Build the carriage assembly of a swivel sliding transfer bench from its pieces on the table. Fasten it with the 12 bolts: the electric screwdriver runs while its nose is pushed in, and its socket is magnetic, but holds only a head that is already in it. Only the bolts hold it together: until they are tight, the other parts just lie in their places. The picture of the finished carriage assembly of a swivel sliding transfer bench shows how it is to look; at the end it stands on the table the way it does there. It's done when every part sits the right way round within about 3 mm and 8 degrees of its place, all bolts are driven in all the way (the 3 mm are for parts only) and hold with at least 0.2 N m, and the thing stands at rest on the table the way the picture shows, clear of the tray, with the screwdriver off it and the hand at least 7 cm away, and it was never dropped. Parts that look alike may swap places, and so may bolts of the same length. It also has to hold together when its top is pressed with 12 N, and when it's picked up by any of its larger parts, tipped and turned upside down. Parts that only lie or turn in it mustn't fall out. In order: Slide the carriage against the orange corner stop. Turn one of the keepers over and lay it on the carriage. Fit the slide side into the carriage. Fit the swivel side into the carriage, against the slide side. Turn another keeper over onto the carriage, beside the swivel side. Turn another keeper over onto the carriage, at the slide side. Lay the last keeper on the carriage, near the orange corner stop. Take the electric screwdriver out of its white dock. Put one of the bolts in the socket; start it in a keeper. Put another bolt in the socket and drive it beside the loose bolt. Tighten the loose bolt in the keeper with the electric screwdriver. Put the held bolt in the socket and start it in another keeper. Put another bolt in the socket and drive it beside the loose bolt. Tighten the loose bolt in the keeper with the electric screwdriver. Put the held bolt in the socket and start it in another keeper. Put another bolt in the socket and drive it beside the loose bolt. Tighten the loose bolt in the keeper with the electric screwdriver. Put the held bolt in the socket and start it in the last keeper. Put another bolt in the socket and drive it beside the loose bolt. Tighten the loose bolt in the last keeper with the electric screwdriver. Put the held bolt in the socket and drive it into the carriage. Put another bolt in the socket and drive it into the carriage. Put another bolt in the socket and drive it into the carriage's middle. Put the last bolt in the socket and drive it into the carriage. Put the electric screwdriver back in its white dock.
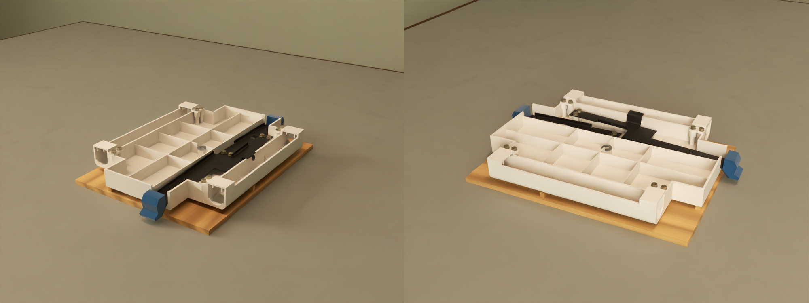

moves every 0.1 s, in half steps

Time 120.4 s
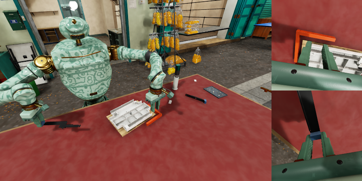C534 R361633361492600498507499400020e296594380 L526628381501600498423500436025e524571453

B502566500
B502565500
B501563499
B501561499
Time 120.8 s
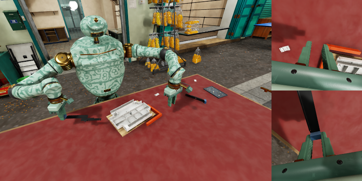C534 R387633373492600498507499400020e322594391 L552628392501600498423500436025e550571464

B501558500
B501551500
R497500499500500500500 B501546499
B501539499
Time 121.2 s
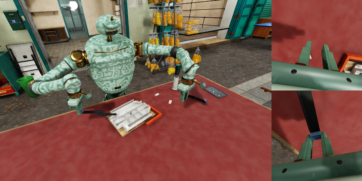C534 R408633382492600498507499400020e344594401 L572629401501600498423500436025e572571473

B501532500
B500525500
B500516500
B500507500
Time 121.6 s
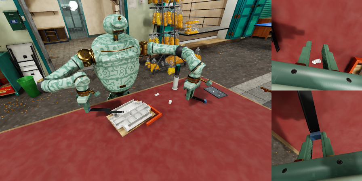C534 R417632386492600498507499400020e354594405 L581629405501600498423499436025e582571478

hold
R497500499
hold
hold
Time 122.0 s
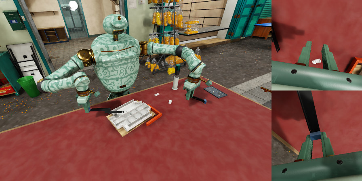C534 R416633386492600498507499400020e355594406 L581628405501600498423500436025e582571478

hold
hold
hold
hold
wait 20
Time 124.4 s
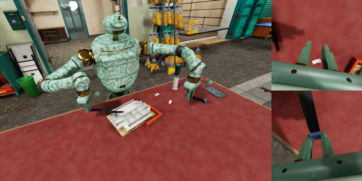C534 R416633386492600498507499400020e355594406 L581628405501600498423500436025e582571478

R506498503500506500500
R517500509499514498500
R535500517497528499500
R557500523496542498500
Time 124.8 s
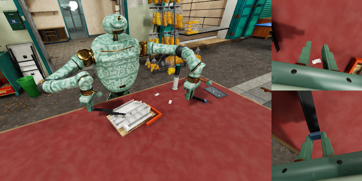C534 R422633388492600498490497401020e358594403 L581628405501600498423500436025e582571478

R574502529496556498500
R584502534495566496500
R590500536494570497500
R591498538495570496500
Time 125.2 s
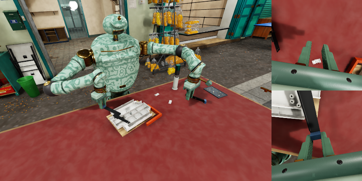C534 R440634396492600498444494418020e373593394 L581628405501600498423500436025e582571478

R593498537495572496500
R592498535495572496500e591490473
R590498536497570495500
R591500538497572495500
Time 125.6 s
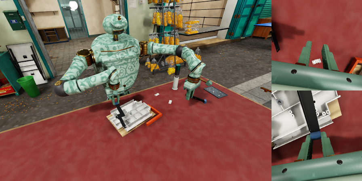C534 R458634404493600498412493453020e393589387 L581628405501600498423500436025e582571478

R591502538495572496500
R591502538497572495500
R589500539497572495500e591486505
R585498536498572497500
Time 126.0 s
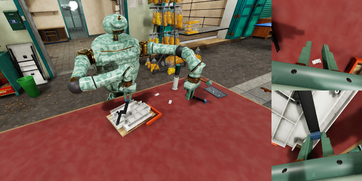C534 R481634414494600499401494513020e414585387 L581629405501600498423500436025e582571478

R588498537500572496500
R592498535499572494500
R587500531499566494500
R579506529500560496500
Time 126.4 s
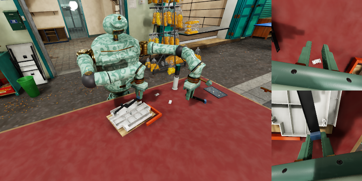C534 R501635421496600500421497562020e433579392 L581628405501600498423500436025e582571478

R561514522501548497500
R541522516501534497500
R523522508501518497500
R511518503501506497500e506522506
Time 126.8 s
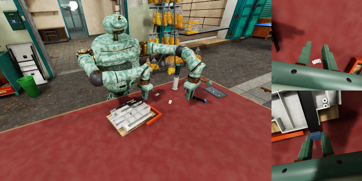C534 R510639424497600501437497577020e442580396 L581629405501600498423500436025e582571478

R504510502
R500502500
hold
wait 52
R498500501
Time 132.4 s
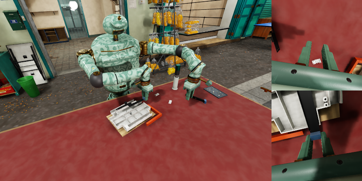C534 R510640424498600501437498577020e442582396 L581628405501600498423500436025e582571478

R497504499
R496506498498500501500
R496508498
R496510498
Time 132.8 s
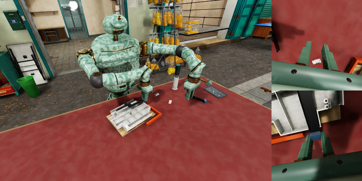C534 R510642423498600501437498577020e442583396 L581628405501600498423500436025e582571478

R495510499
R495506499
R496506500
R498506501
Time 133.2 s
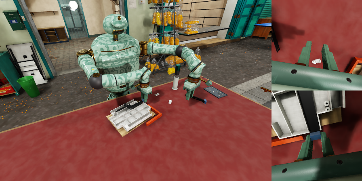C534 R509644423498600501437498577020e441584396 L581628405501600498423500436025e582571478

R500504500
R500504500
R500504500
hold
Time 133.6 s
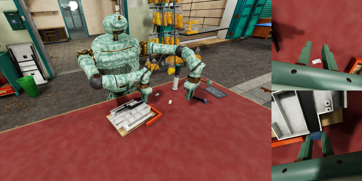C534 R509645423498600501437498577020e441585396 L581628405501600498423500436025e582571478

hold
R499498503
hold
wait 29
R500500500
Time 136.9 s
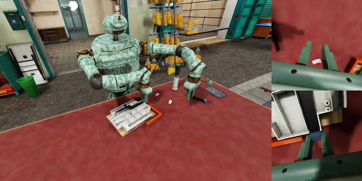C534 R509645423498600501437498577020e441585396 L581628405501600498423500436025e582571478

R500502500
R500504500
R498504501
R498504501
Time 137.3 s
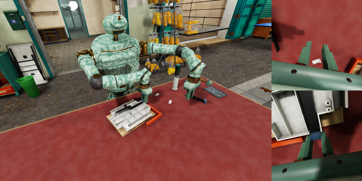C534 R509646423498600501437498577020e441586396 L581628405501600498423500436025e582571478

R498506501498500501500
R498506501
R498506501
hold
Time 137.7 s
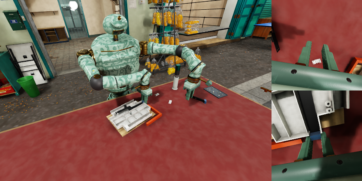C534 R509648423497600500437498577020e441587397 L581628405501600498423500436025e582571478

hold
R500500500
hold
R498500501
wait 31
R500502500
hold
R498502501
R498502501
hold
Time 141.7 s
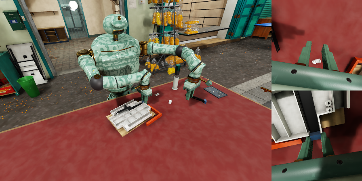C534 R509648423497600500437498577020e441587397 L581628405501600498423500436025e582571478

R498502501500500500514
R498502501500500500509
hold
hold
hold
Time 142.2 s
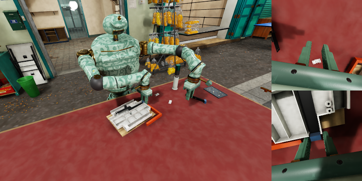C534 R509649423497600500437498577029e441587397 L581628405501600498423500436025e582571478

R501496502
R501490502
R500480500
R498470501
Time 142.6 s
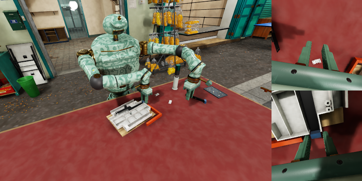C534 R509646423497600500437498577029e441586397 L581628405501600498423500436025e582571478

R500458500
R502450499
R500456500
R498468501
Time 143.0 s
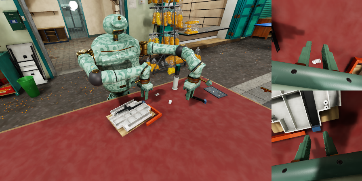C534 R509636423497600500437498577029e442579396 L581628405501600498423500436025e582571478

R498482501
hold
R498500501
R498500501
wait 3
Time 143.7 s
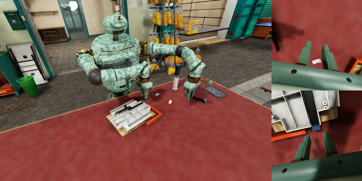C534 R509635423497600500437498577029e442577395 L581628405501600498423500436025e582571478

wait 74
L503500505
L511500512500498500500
L526502524500496500500
L540506537500492500505
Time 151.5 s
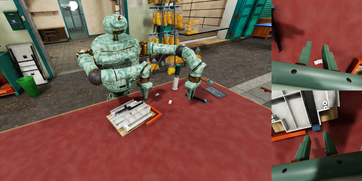C534 R509635423497600500437498577029e442577395 L584629407501600498424500435025e583571481

L551512549500490500500
L560516560500490500500
L565518564500488500500
L566518566500488500500
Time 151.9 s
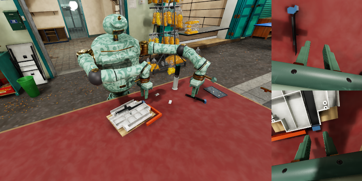C534 R509635423497600500437498577029e442577395 L597632420501600498430500429030e588573492

L566520566500488500500
L566518563500488500500
L563514558500490500500
L558510552499490498500e506498534
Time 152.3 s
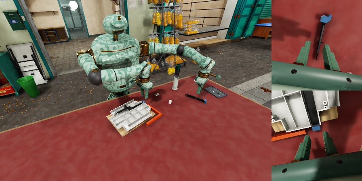C534 R509635423497600500437498577029e442577395 L612637433501600498436499423030e590575503

L545510541499492498500
L528506528500496500500
L513504515
hold
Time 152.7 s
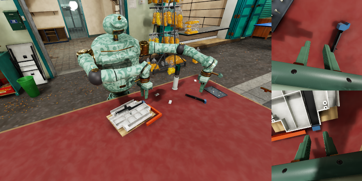C534 R509635423497600500437498577029e442577395 L618638440501600498439499421030e590575507

hold
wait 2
L500498500500498500500
hold
hold
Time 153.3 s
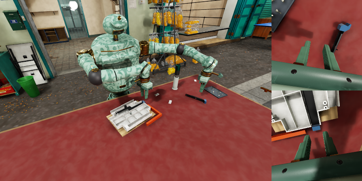C534 R509635423497600500437498577029e442577395 L619638440501600498440499420030e590575507

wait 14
L495500496
L490502487
L481506474
L469510462500502500495
